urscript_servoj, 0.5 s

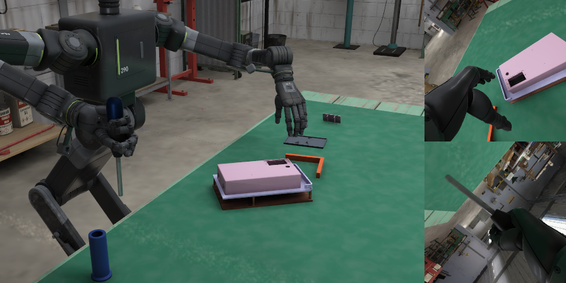R joints 42 110 -62 122 -34 -22 39, 448 -523 324, 77 -62 -12, 60 78 -15, 0, tips 16 50 122, 23 59 124, 5 48 123, -10 37 69, -22 36 67. L joints 63 41 -57 93 70 -66 -2, 541 147 175, 0 0 -100, -71 71 0, 96, tips 15 12 123, 22 -105 124, 4 -106 126, -13 -107 122, -28 -102 104. Torso joints 306. Base. Camera 1086 -1271 719, -46 81 -37, 87 49 -1
servoj([0.7353, 1.9121, -1.0804, 2.1307, -0.5944, -0.3791, 0.6763]) # right
rq_move(255) # right
set_thumb([0.016, 0.050, 0.122]) # right
set_index([0.023, 0.059, 0.124]) # right
set_middle([0.005, 0.048, 0.123]) # right
set_ring([-0.010, 0.037, 0.069]) # right
set_little([-0.022, 0.036, 0.067]) # right
servoj([1.0921, 0.7084, -0.9963, 1.6239, 1.2138, -1.1555, -0.0287]) # left
rq_move(0) # left
set_thumb([0.015, 0.012, 0.123]) # left
set_index([0.022, -0.105, 0.124]) # left
set_middle([0.004, -0.106, 0.126]) # left
set_ring([-0.013, -0.107, 0.122]) # left
set_little([-0.028, -0.102, 0.104]) # left
set_torso([0.306])
set_base([0.000, 0.000, 0.0000])

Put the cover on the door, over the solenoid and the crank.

servoj([0.9052, 1.8959, -1.4289, 2.0159, -0.9357, -0.4473, 0.9540]) # right
rq_move(254) # right
set_thumb([0.017, 0.053, 0.121]) # right
set_index([0.022, 0.055, 0.123]) # right
set_ring([-0.010, 0.039, 0.063]) # right
set_little([-0.021, 0.039, 0.060]) # right
servoj([1.0870, 0.7091, -0.9976, 1.6212, 1.2125, -1.1498, -0.0324]) # left
set_index([0.021, -0.106, 0.124]) # left
set_little([-0.028, -0.104, 0.102]) # left
set_torso([0.308])
set_base([0.000, 0.000, 0.0002])
